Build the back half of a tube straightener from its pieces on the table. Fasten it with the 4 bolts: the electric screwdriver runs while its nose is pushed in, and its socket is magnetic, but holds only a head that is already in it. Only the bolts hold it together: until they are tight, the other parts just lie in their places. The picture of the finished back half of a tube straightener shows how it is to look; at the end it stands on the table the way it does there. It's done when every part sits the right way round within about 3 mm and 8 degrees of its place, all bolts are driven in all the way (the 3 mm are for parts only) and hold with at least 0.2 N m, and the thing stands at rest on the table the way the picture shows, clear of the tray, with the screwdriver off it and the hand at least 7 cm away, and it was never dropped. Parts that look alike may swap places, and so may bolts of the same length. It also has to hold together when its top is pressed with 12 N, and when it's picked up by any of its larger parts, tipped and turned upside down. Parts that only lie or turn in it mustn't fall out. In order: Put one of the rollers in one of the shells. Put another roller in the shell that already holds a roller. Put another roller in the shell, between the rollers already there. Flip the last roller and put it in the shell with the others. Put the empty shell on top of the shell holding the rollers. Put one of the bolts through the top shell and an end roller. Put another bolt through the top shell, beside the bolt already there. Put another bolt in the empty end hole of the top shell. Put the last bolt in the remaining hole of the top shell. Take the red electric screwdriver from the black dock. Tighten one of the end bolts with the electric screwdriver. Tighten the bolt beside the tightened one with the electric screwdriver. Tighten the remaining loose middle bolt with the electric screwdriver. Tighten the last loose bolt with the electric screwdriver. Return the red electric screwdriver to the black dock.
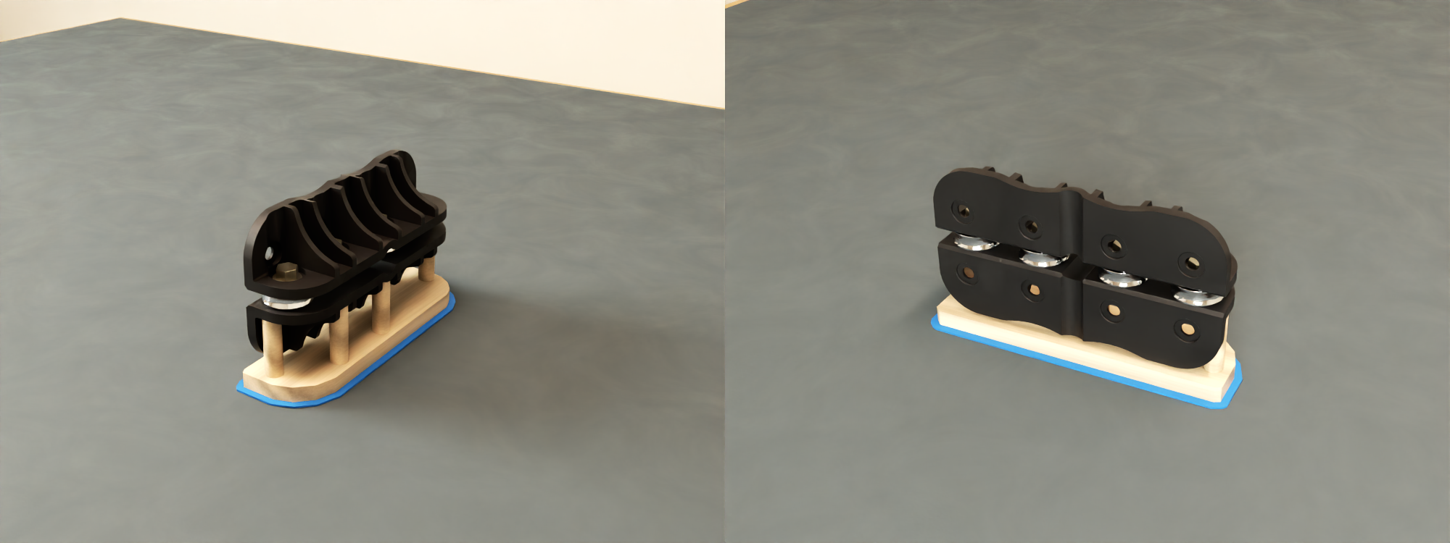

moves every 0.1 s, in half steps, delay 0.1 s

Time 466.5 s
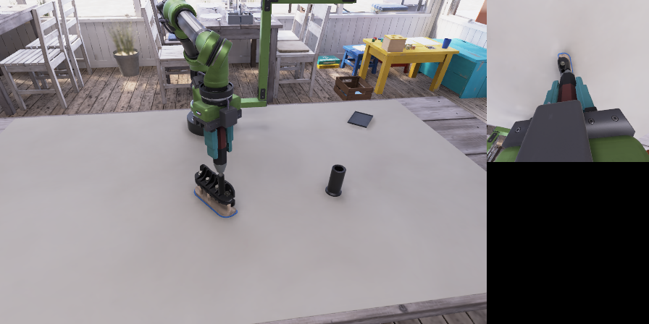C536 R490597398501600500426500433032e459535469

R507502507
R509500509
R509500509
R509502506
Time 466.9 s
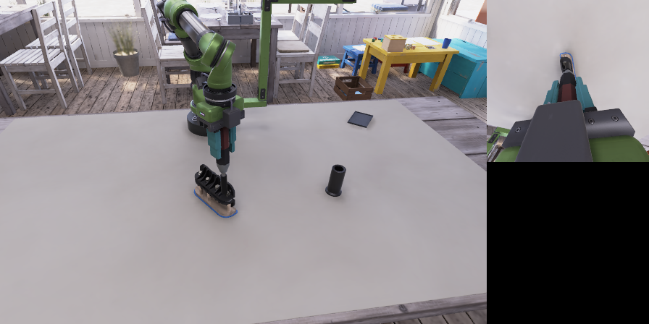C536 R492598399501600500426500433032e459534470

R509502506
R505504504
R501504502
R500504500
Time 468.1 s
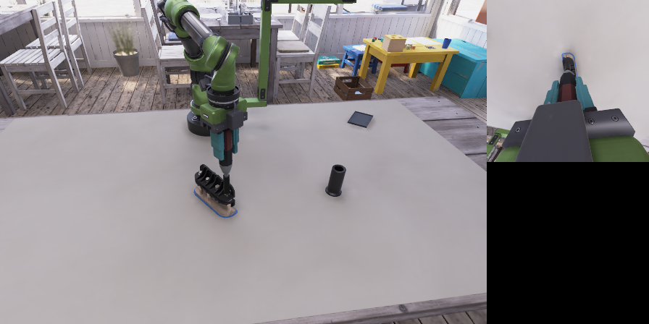C536 R493599400501600500426500433032e459534470

R500510503
R501512502
hold
R499512498
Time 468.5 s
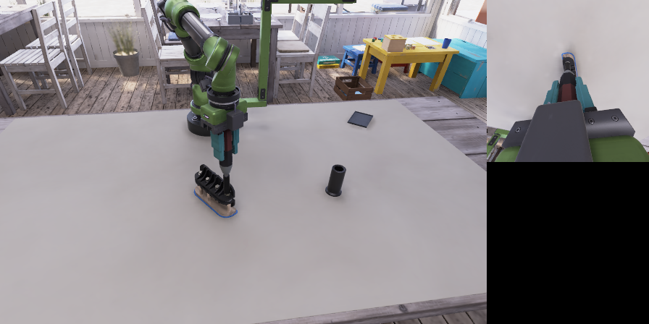C536 R493600400501600500426500433032e459534470

hold
R500514500
hold
hold
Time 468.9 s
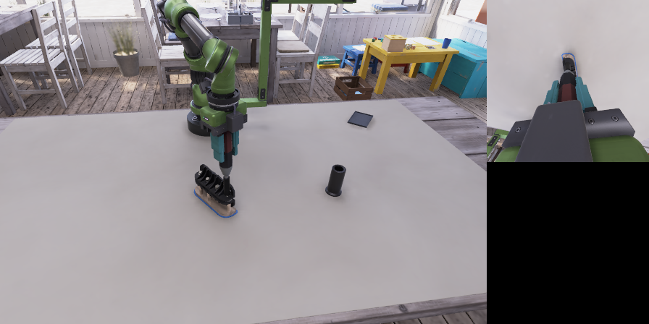C536 R493601400501600500426500433032e459534470

hold
hold
R498508501
hold
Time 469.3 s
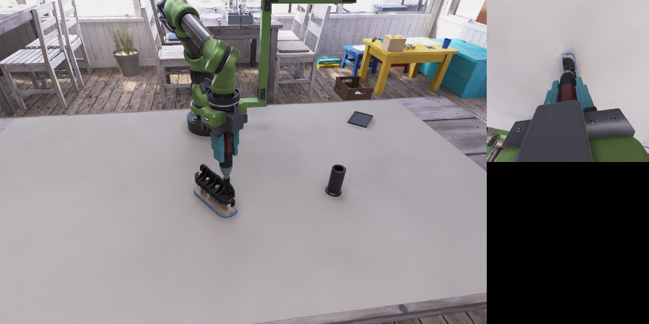C536 R493601400501600500426500433032e459534470

hold
hold
R498508501
R498510501
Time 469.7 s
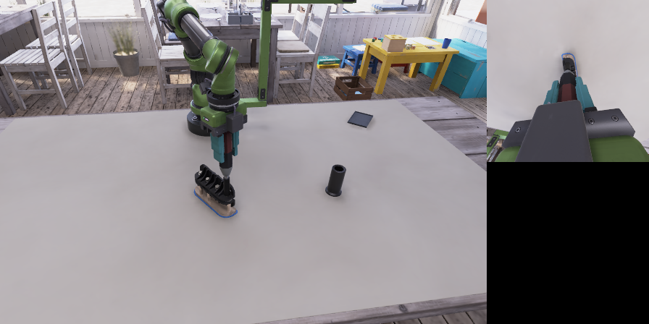C536 R493601400501600499426500433032e459534470

hold
R500508500501500502500
R499508498
R499508498
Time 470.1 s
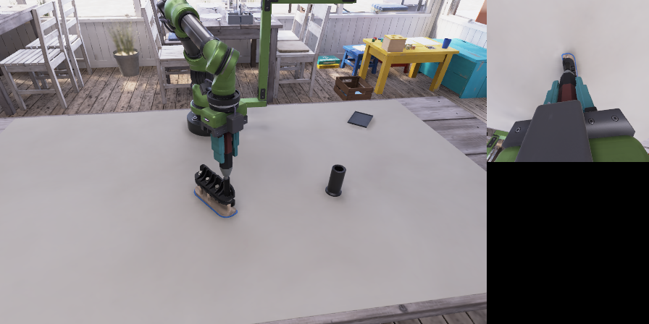C536 R493601400501600500426500433032e459534470

R497510500
hold
hold
hold
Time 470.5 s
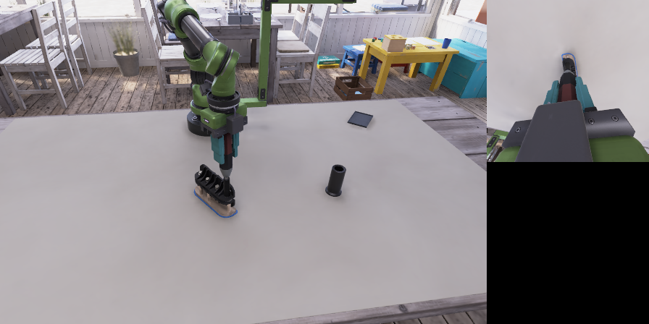C536 R493602400501600500426501433032e459534469

R500508500
hold
hold
R497508500
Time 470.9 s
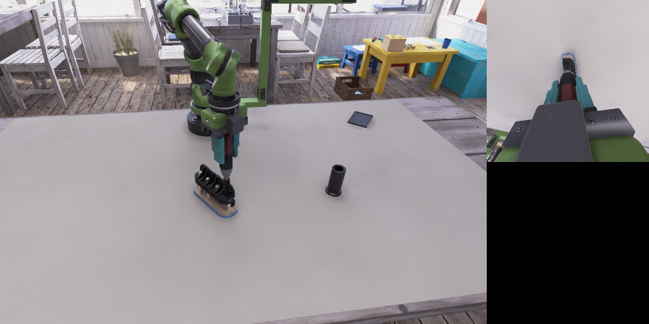C536 R493602400500600500426500433032e459534469

R497510500
hold
hold
hold
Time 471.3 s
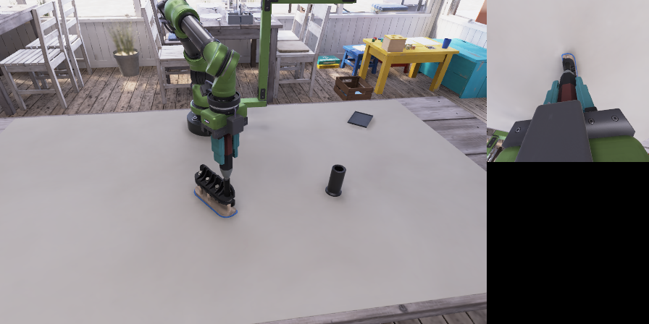C536 R493602400501600500426500433032e459534469

hold
hold
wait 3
R498502501
R498498501
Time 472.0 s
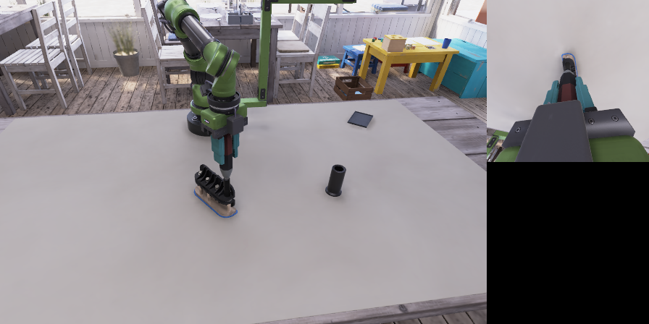C536 R493602400501600500426500433032e459534469

R498494501
R498492501
R498486501
R496478498
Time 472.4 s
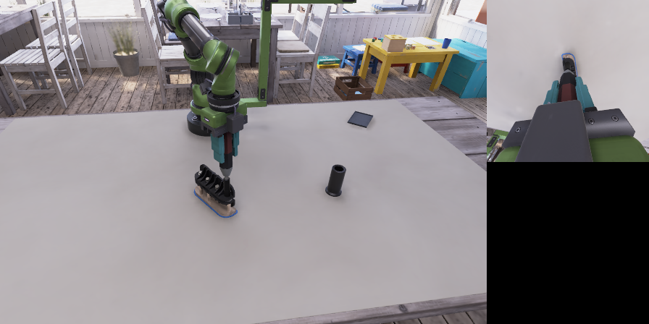C536 R493601400501600500426500433032e459534470

R485474489
R476478483
R468486496
R464494515
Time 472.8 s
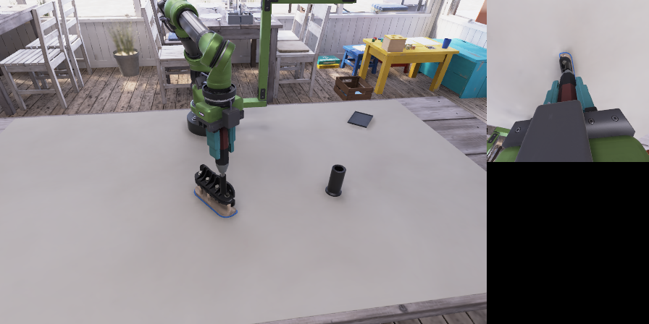C536 R490597398500600500426500433032e459534470

R467498526
R473500524e480486524
R484504516
R493508507
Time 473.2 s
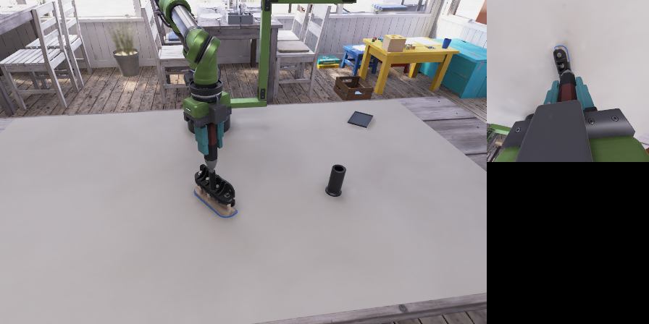C536 R483597403500600500426500433032e455531475

R500510500
R499510498
hold
R500500500
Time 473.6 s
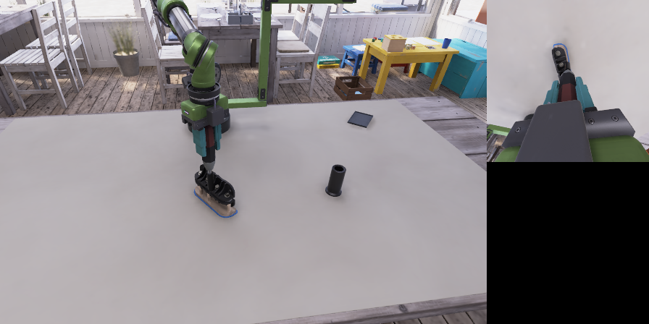C536 R483599403500600500426500433032e455531475

hold
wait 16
R503502500
R505504504
R506504505
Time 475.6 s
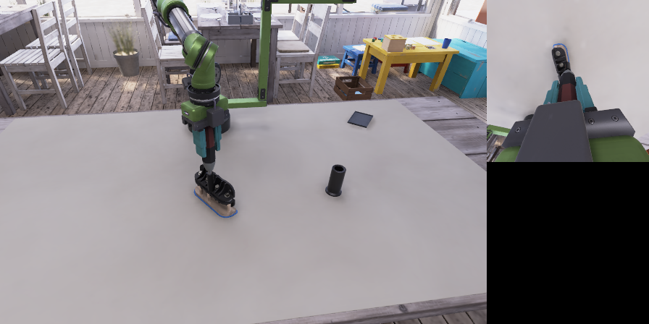C536 R483600403500600500426500433032e455531475

R505500507
R503496505
R504494502
R504494502
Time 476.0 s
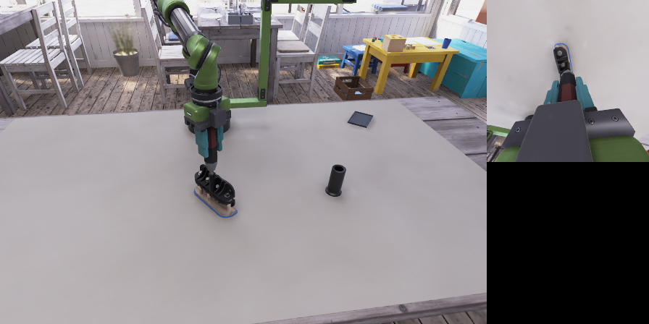C536 R484600404500600500426500433032e455531475

R504496502
R502496503
R502494503
hold
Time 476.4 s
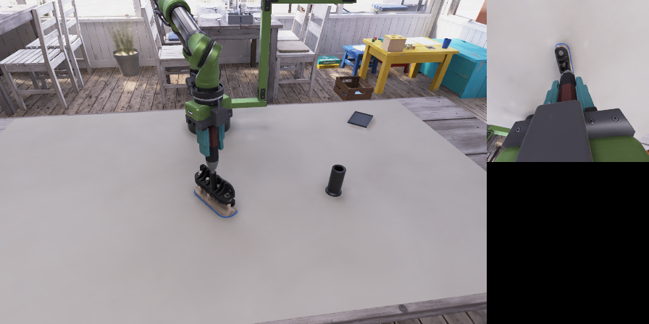C536 R485599405500600500426500433032e455530476

hold
hold
hold
hold
